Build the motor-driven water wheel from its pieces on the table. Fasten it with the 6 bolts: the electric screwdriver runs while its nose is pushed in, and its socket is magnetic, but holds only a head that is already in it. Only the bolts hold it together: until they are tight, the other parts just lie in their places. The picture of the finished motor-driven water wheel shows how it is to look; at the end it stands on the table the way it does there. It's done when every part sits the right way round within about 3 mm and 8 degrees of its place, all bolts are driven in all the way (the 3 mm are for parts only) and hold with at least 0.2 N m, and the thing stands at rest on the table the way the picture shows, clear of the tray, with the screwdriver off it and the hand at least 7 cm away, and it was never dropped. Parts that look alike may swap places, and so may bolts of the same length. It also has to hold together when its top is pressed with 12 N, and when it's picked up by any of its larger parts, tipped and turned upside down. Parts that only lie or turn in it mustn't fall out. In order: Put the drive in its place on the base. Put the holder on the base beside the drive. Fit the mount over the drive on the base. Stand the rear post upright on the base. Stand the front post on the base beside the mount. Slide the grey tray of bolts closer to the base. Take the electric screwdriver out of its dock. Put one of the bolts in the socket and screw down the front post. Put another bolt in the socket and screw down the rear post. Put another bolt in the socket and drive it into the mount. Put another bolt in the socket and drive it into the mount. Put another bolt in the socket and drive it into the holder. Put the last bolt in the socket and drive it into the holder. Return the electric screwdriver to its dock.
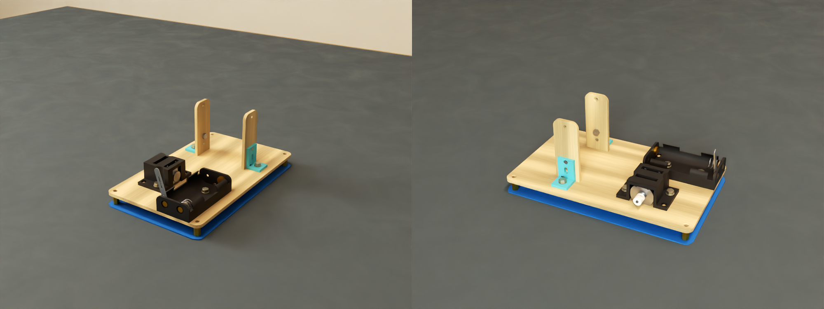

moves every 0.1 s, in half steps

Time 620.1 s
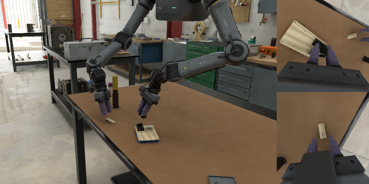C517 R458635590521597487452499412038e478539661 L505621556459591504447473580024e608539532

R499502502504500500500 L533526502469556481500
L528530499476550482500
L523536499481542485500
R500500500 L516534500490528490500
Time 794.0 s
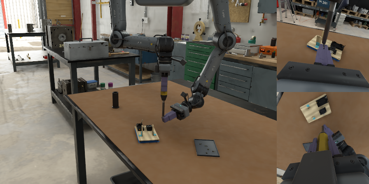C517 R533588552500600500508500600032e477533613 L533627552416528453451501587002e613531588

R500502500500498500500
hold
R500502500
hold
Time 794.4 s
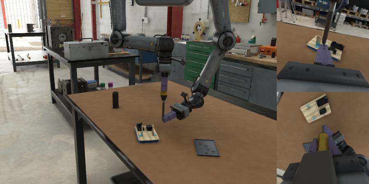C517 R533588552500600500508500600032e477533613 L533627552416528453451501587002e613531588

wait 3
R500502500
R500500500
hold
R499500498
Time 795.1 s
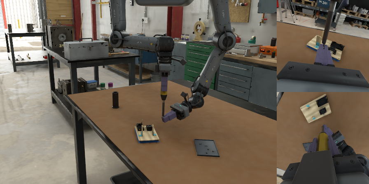C517 R533587552500600500508500600032e476533612 L533627552416528453451501587002e613531588

R500498500
hold
R500500500
hold
hold
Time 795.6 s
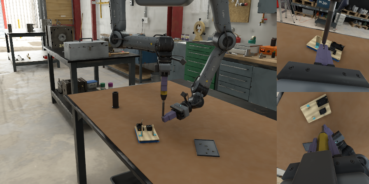C517 R533587552500600500507500600032e476533612 L533627552416528453451501587002e613531588

hold
hold
hold
hold
hold
hold
hold
R500498500
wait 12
R500496500
hold
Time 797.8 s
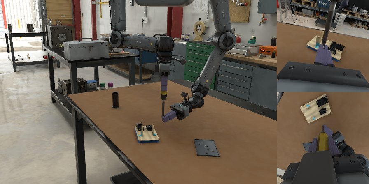C517 R533587552500600500507500600032e476533612 L533626552416528453451501587002e613531588

hold
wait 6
R502500499
R502502499
R500502500500494500500
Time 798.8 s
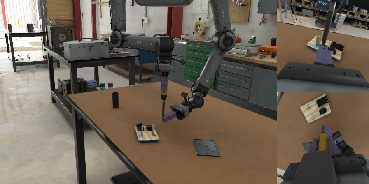C517 R533587552500600500507500600032e476533612 L533627552416528453451501587002e613531588

R499502498500488500500
R499502498500478500500
R499502498500466500500
R500502500500460500500
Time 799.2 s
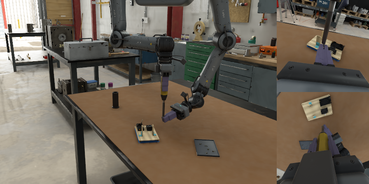C517 R533587551500600501490499599032e477533614 L533627552416528453451501587002e613531588

R501500502498458501500
R501500502500458500500 L499496498499500503500
R499500503500458500500
R499502503500458500500
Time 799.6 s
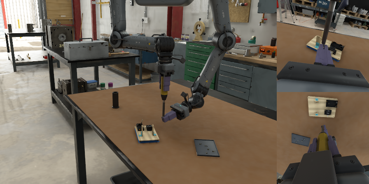C517 R533587552500600500458500591032e476533616 L533627552416527453452501587002e612531588

R496502501500458500500 L500498500
R497502497500458500500
R499502496500458500500
R501502497500458500500
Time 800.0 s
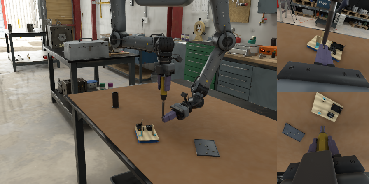C517 R533587552500600500431500573032e476534618 L533627552416528453451501587002e612531588

R502502499500458500500
R503502501500458500500
R503500501500458500500
R503500501500458500500 L500498500
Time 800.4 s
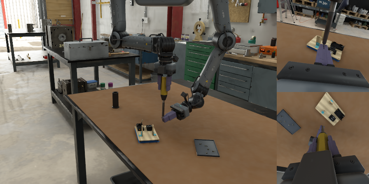C517 R533587552499600500411499546032e476534619 L533627552416528453451501587001e612531588

R500502500499458498500
R500502500499458498500
R500502500500458500500
R500502500500458500500
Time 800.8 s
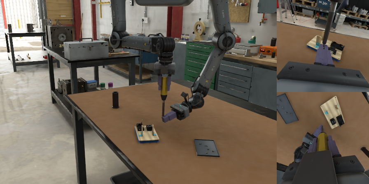C517 R533588552500600500401500515032e476534620 L533627552416528453451501587002e612531588

R500500500500458500500
R500500500500472500500
R501502497500494500500
hold
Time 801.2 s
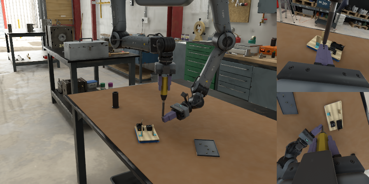C517 R533588552499600500400499495032e476534621 L533627552416528453451501587002e612531588

hold
R500502500499502498500
hold
hold
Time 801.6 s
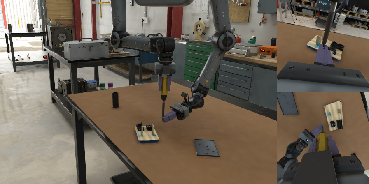C517 R533588552500600500400500496032e476534621 L533627552416528453451501587002e612531588

hold
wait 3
R500500500
R500498500
R500498500
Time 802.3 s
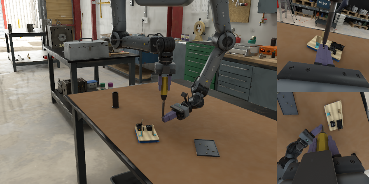C517 R533587552500600500400500496032e476534621 L533627552416527453451501587002e612531588

hold
hold
hold
hold
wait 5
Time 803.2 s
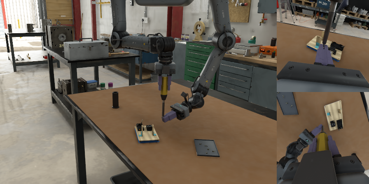C517 R533587552500600500400500497032e476534621 L533627552416527453451501587002e612531588

R500498500
hold
hold
hold
R502498499
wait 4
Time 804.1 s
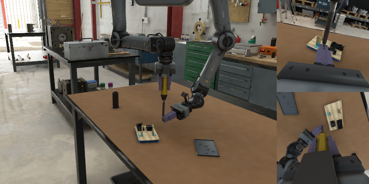C517 R533587552500600500400500497032e476534621 L533627552416527453451501587002e612531588

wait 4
R500496500
hold
hold
hold
R499498498
hold
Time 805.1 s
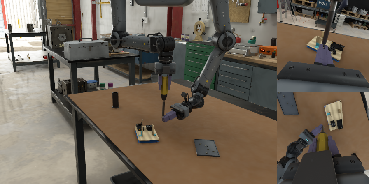C517 R533587552500600500400500497032e476534621 L533626552416527453451501587002e612531588

hold
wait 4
R500494500
R498490501
R498486501
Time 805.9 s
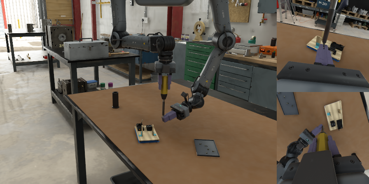C517 R533586552500600500400500497032e476534621 L533626552416527453451501587002e612531588

R500486500
R500488500
hold
hold
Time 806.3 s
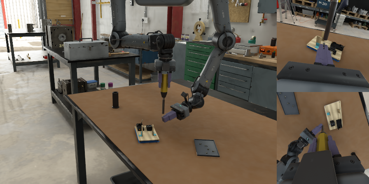C517 R533584552500600500400500497032e475534621 L533627552416527453451501587002e612531588

hold
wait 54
R499500498
R501508497
R502512499
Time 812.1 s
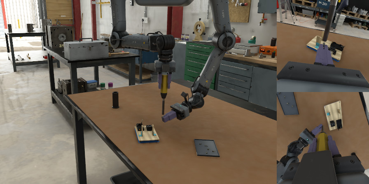C517 R533586552500600500400500497032e476534621 L533626552416527453451501587002e612531588

R502510499
R500508500
R500506500
R500504500500510500500
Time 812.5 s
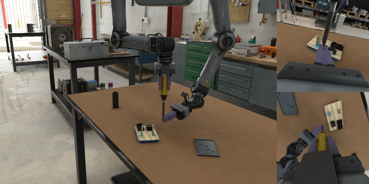C517 R533587552500600500400500498032e476534621 L533627552416527453451501587002e612531588

R499502498500526500500
R499502498500536500500
R500500500500542500500
R503500501500544500500
